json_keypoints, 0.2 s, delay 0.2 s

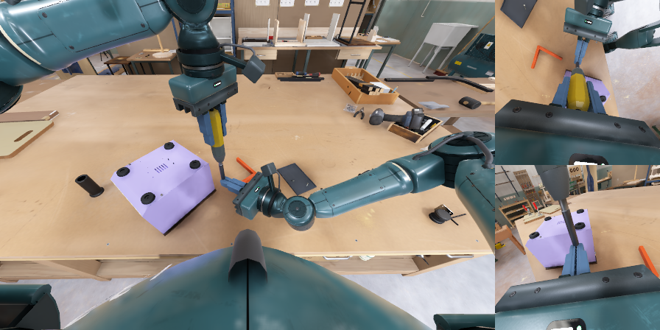R 394 60 183, 55 81 -19, 83 -56 0, 1. L 399 68 339, 0 0 -100, -83 56 0, 29. Base. Head 0 46. Camera 110 0 546, 69 0 -72, 0 -100 0
{"right": {"points": [327.6, -37.4, 205.5, 385.3, 65.8, 182.7, 402.7, 53.9, 182.6]}, "left": {"points": [398.7, 68.5, 459.3, 378.7, 81.8, 339.2, 419.3, 54.5, 339.3]}, "base": [0.0, 0.0, 0.000], "head": [0.001, 0.803]}

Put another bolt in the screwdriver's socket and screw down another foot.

{"right": {"points": [327.6, -37.4, 205.3, 379.5, 69.8, 182.6, 408.5, 50.0, 182.6]}, "left": {"points": [398.5, 68.5, 459.7, 390.5, 73.7, 339.6, 407.2, 62.5, 339.7]}, "base": [0.0, 0.1, 0.000], "head": [0.002, 0.801]}
